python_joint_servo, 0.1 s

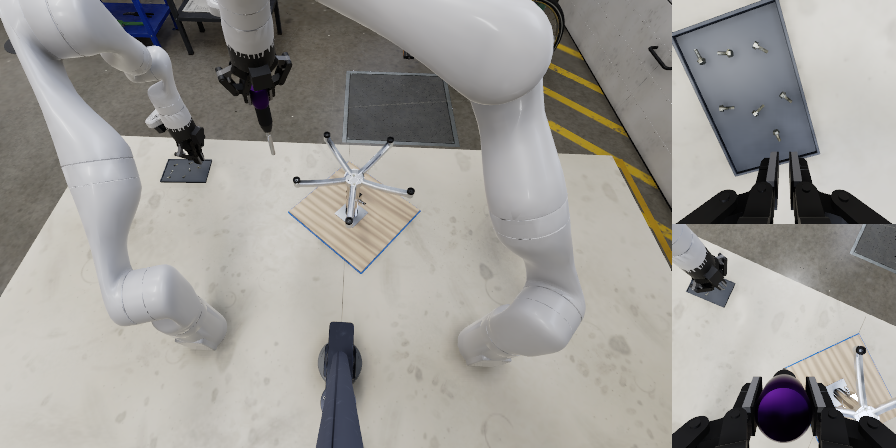R joints 47 38 -30 42 32 88 139, 444 188 1163, 31 16 -94, 43 -90 -1, 36. L joints -15 46 2 86 -3 48 -57, 576 481 817, 0 -1 -100, 97 -25 0, 9. Camera -93 4 1570, 51 3 -86, 6 -100 0
right.servo_j([0.825, 0.665, -0.531, 0.735, 0.554, 1.529, 2.422])
right.gripper.move(0.036)
left.servo_j([-0.268, 0.807, 0.038, 1.497, -0.046, 0.838, -0.992])
left.gripper.move(0.009)

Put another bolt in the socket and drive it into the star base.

right.servo_j([0.825, 0.664, -0.531, 0.733, 0.553, 1.531, 2.423])
right.gripper.move(0.027)
left.servo_j([-0.217, 0.814, 0.117, 1.501, -0.112, 0.831, -1.206])
